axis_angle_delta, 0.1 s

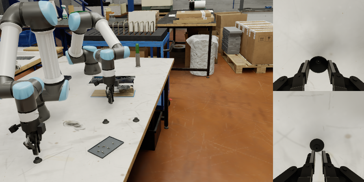R 305 -775 61, 0 -1 -100, -15 99 -1, 13. L 453 -216 61, 0 -1 -100, -12 99 -1, 37. Camera 982 -1584 703, -24 89 -38, 97 24 -4

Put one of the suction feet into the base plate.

right position: 0.6 4.1 2.0; rotation: 0.89 0.45 -0.02 0.4
left position: -1.8 1.4 3.8; rotation: 0.00 0.00 -1.00 8.3; gripper: 3.2
